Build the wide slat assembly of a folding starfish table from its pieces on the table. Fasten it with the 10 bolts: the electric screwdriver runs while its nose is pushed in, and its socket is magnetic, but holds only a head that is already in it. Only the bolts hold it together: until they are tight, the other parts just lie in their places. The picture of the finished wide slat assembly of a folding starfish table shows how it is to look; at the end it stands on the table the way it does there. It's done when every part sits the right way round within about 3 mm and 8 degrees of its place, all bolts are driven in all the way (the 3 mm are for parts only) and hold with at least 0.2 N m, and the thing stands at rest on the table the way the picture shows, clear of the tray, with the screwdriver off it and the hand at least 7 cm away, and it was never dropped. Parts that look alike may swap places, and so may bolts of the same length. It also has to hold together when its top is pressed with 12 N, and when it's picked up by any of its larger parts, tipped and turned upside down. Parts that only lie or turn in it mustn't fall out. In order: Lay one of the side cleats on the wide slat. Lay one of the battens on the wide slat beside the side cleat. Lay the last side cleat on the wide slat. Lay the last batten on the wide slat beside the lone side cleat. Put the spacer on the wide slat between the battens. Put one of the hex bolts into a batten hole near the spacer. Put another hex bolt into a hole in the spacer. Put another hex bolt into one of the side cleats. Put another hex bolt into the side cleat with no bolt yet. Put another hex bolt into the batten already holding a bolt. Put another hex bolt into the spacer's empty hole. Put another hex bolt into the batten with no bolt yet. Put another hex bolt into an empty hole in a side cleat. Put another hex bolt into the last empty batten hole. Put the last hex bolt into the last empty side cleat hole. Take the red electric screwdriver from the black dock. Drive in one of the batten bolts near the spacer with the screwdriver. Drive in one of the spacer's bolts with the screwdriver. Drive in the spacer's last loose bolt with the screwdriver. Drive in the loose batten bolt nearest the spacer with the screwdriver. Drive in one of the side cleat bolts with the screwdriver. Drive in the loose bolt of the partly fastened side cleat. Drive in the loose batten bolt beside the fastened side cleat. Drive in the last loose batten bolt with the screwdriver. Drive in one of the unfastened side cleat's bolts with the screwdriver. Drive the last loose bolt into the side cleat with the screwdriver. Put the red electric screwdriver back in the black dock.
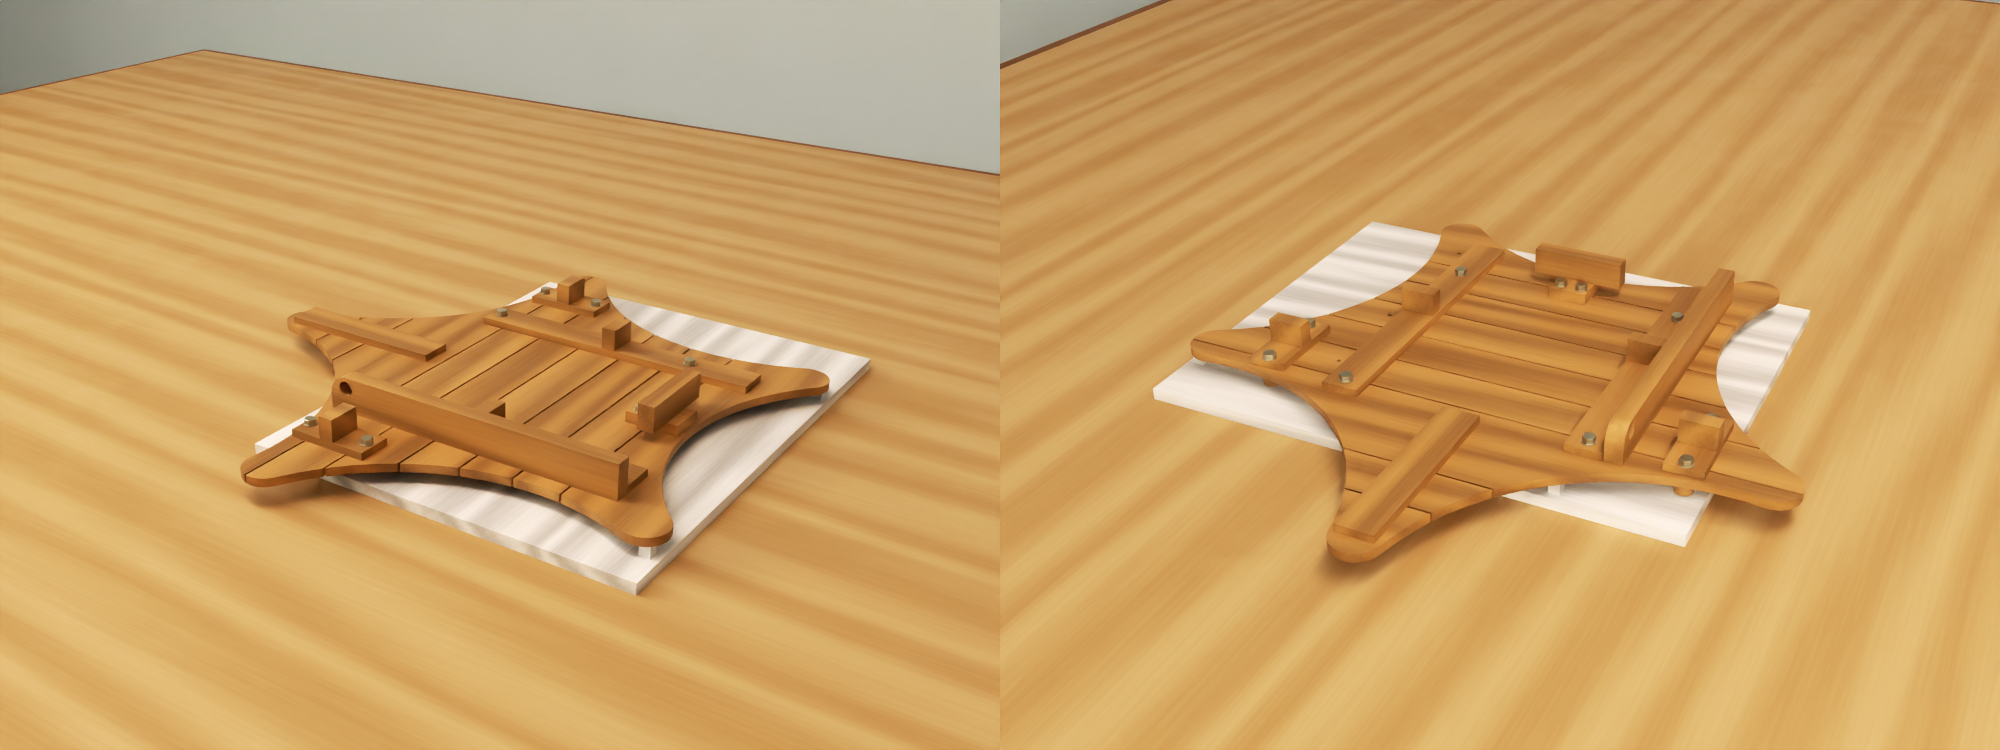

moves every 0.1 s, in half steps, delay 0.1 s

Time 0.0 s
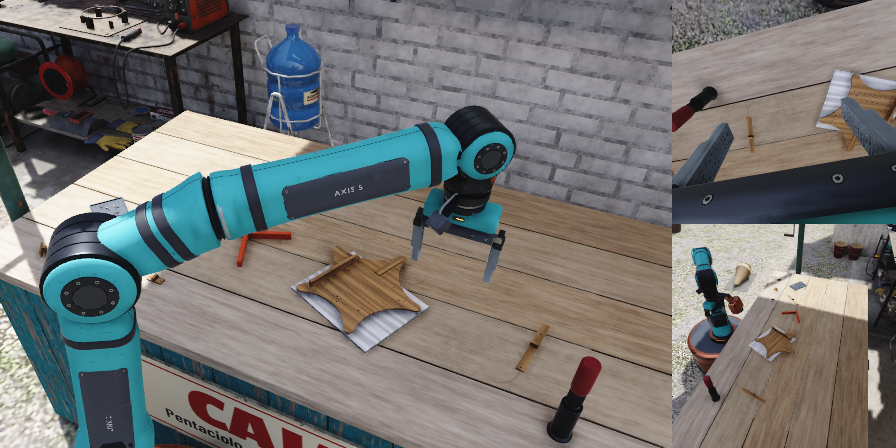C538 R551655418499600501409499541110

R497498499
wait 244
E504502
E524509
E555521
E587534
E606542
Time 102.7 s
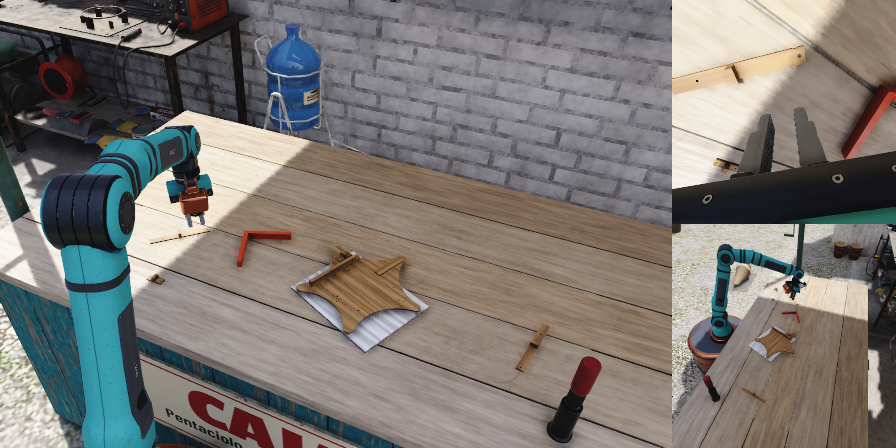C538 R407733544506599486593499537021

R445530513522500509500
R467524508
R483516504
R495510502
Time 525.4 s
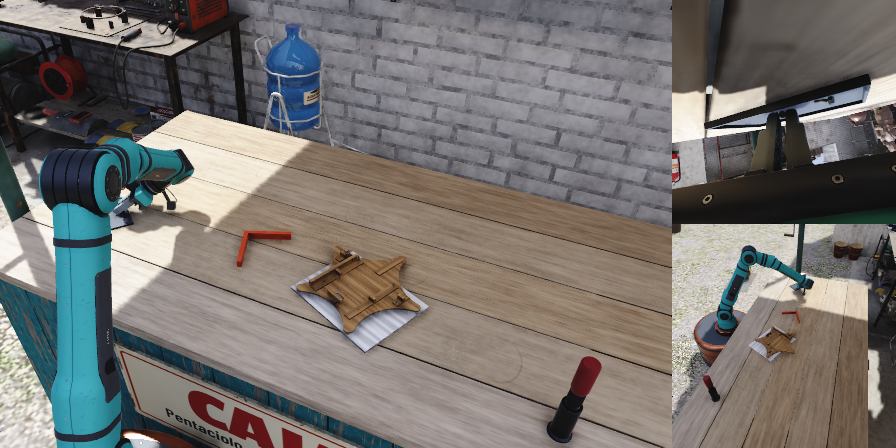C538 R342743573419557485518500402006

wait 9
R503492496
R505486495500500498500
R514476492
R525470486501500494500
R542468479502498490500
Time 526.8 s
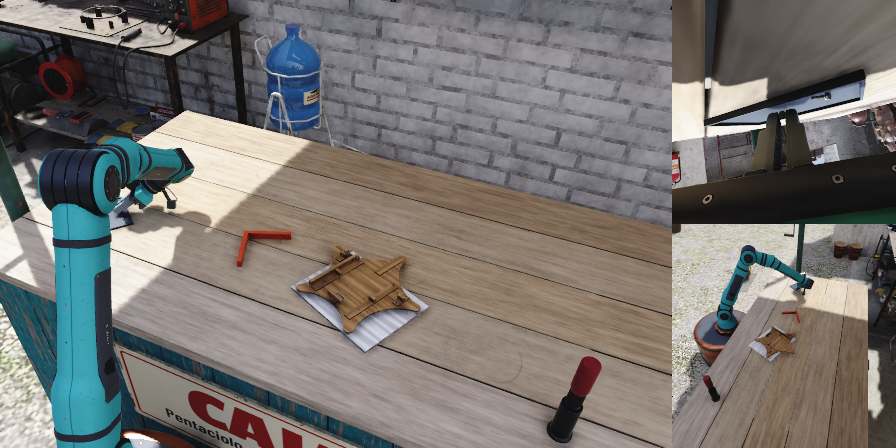C538 R342742573419557485518500402006

R562470470501496482500
R586476463502496476500
R607482459505496472500
R620488458506496471500
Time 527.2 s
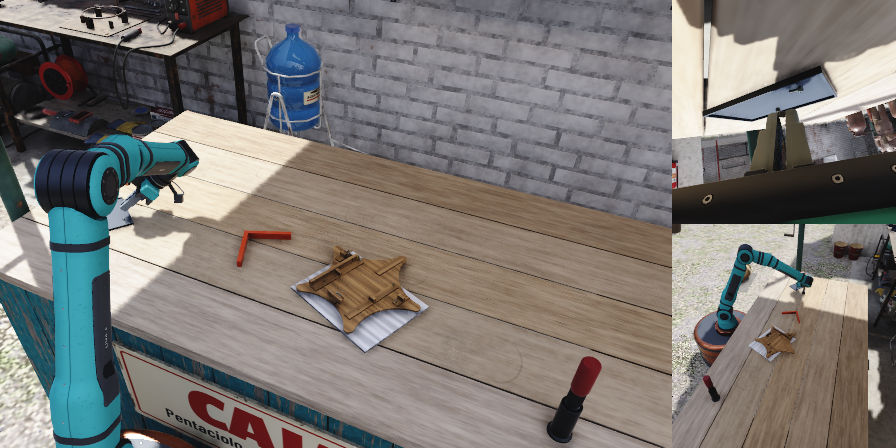C538 R352738569425564485520500402006

R629488458506494469500
R631490459507494467500
R633488459507494467500
R630488457507496467500
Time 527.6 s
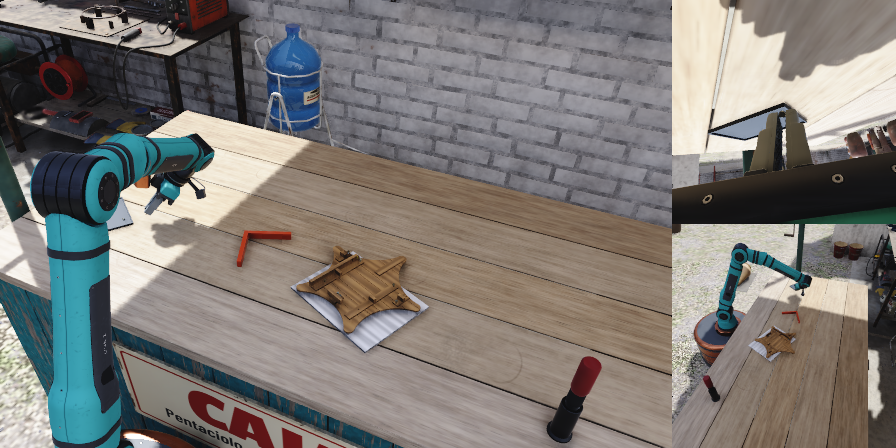C538 R372736562437576486522500402006

R631486456508496467500
R634490455508496467500
R635490458508494467500
R636492459508494467500
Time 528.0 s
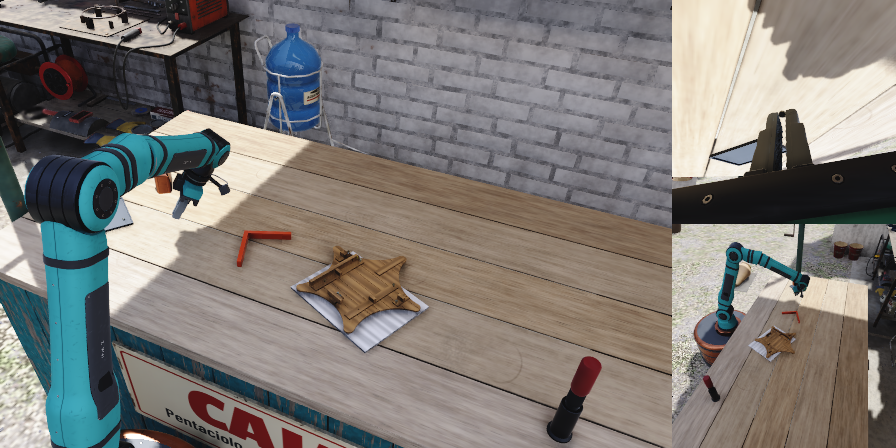C538 R394734555452587488524500403006

R635492458509494465500
R632494454509496465500
R632496451509496465500
R632498452507496467500
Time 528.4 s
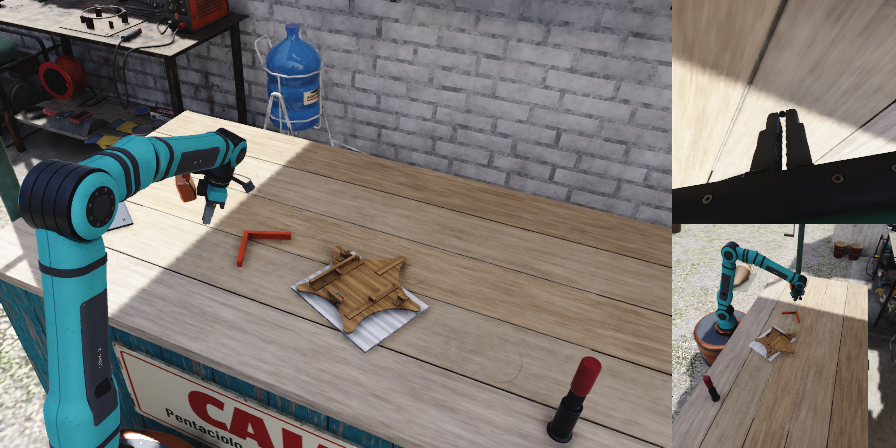C538 R417733548470595492527500404006

R633498455507494467500
R635496460508494467500
R633494460510494467500
R632492459510496468500
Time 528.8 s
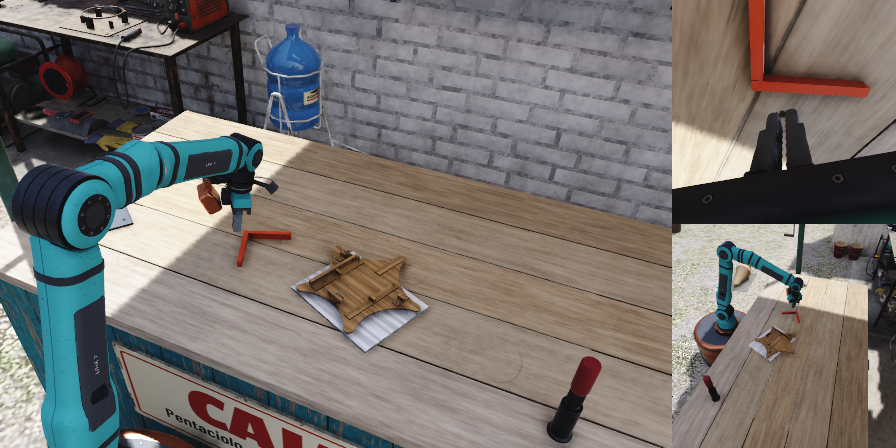C538 R439733541488599496530499405006

R633494459510496468500
R636494458511496466500
R638496459511494466500
R636498460512496466500
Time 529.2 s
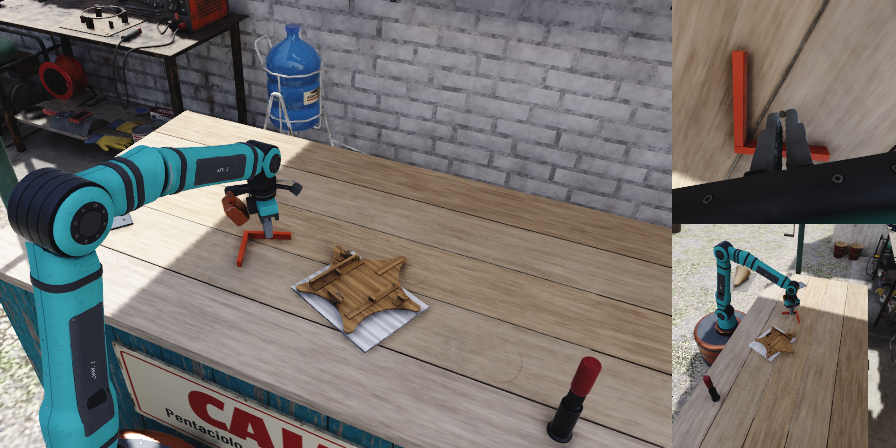C538 R462733534506600502532500405006

R633502459511496468500
R629506459511496468500
R623506459509496469500
R611508464509496471500
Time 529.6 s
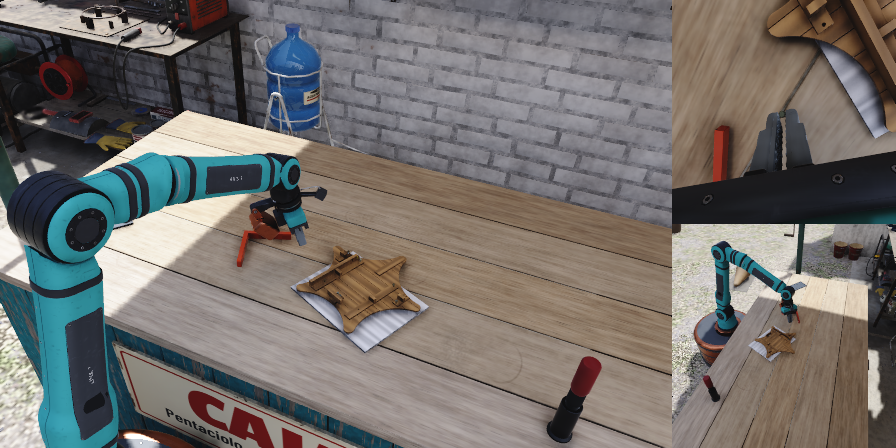C538 R482733528521597508534500406006

R592510471507496475500
R570512480507496481500
R548512487505498487500
R527512491
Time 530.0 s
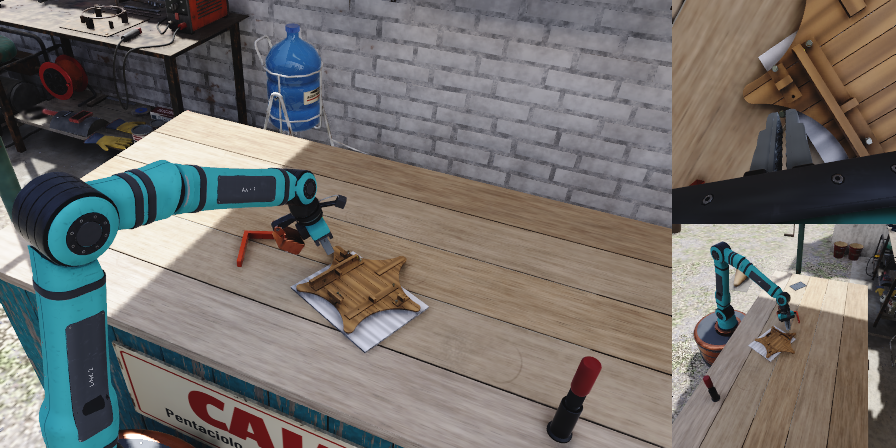C538 R502735522537592514537499407006

R510510496
hold
hold
hold
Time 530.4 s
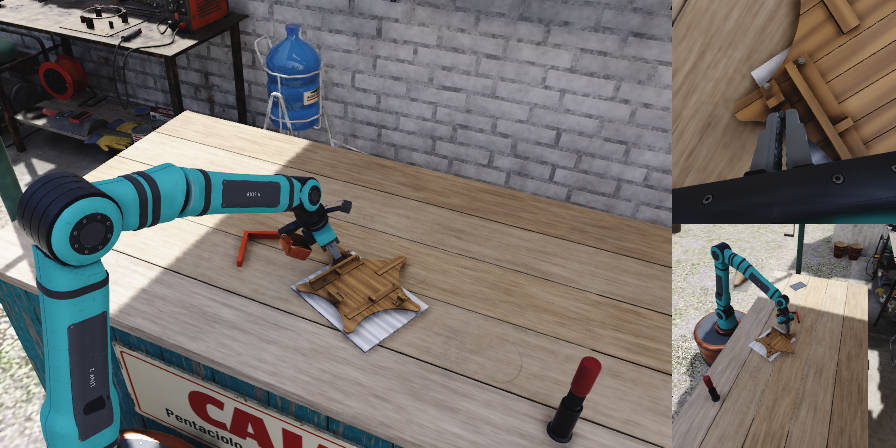C538 R505737521539591515537499407006

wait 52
R499498497
R497500497
R497504497
R497504497
hold
R498502499
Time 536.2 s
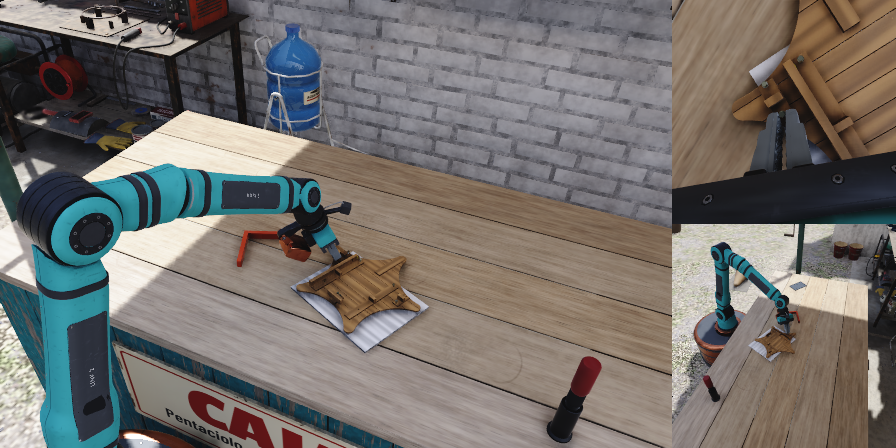C538 R505738521539591515537499407006

R498502499
R498504499
hold
R498502499
